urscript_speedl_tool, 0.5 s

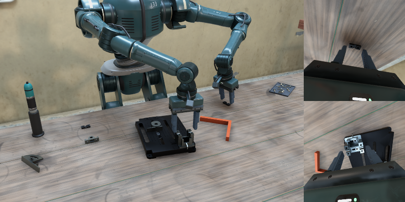R 118 563 895, 1 100 -2, -97 0 -24, 67. L 359 625 1247, 21 96 15, -58 0 81, 47. Base. Camera 655, 0 45 89, 100 0 0

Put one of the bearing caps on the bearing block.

speedl(in_tool([0.000, 0.000, 0.000, 0.00, 0.00, 0.00]), a=5) # right
rq_move(99) # right
speedl(in_tool([0.004, 0.001, 0.019, 0.00, 0.00, 0.00]), a=5) # left
rq_move(145) # left
set_base([0.000, 0.000, 0.000])
